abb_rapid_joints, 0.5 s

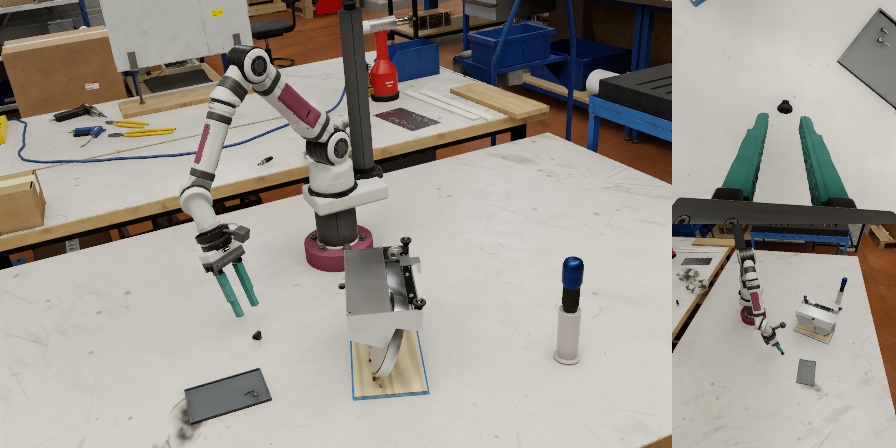R joints 66 34 113 19 47 47, 223 -290 77, 28 19 -94, 51 -86 -2, 32. Camera 1382 -471 818, -85 29 -45, 37 92 -10
MoveAbsJ [65.5,33.7,113.2,19.1,47.4,46.5], vmax, fine, tool0;
g_MoveTo 31.9;

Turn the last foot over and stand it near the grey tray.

MoveAbsJ [67.1,38.8,113.9,27.8,42.7,38.6], vmax, fine, tool0;
